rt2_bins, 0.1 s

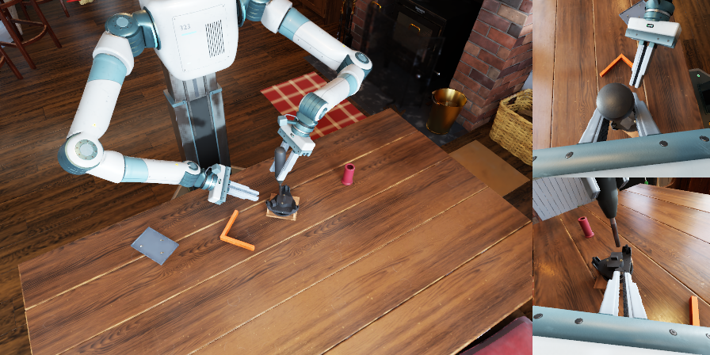R 522 -30 118, 36 76 -54, 77 -57 -28, 8. L 566 42 247, 1 -49 -87, -100 -2 0, 37. Base. Camera 1318 -409 1220, -58 31 -75, 49 87 -2

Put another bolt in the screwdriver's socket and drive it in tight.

0 126 113 126 127 148 112 237 126 121 128 128 127 114 255 128 128 128
